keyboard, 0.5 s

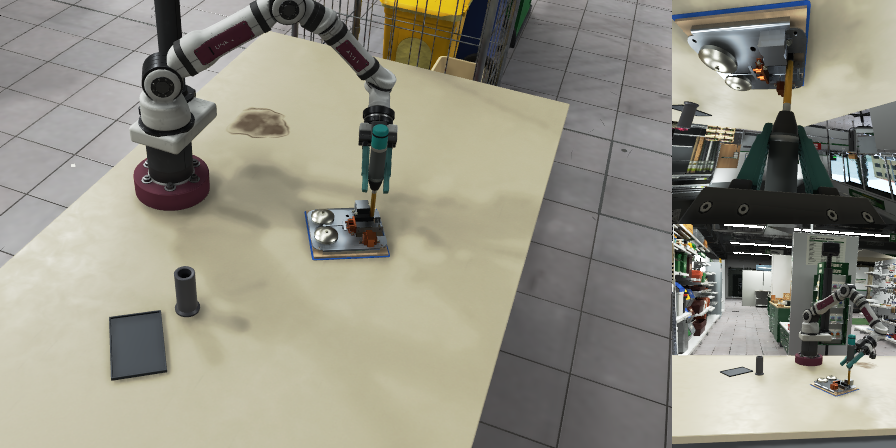R 149 934 1247, -2 57 -82, 100 -2 -3, 33. Camera 1820, 4 64 77, 100 -7 0

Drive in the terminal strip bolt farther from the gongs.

> d1 f3 w1 x33
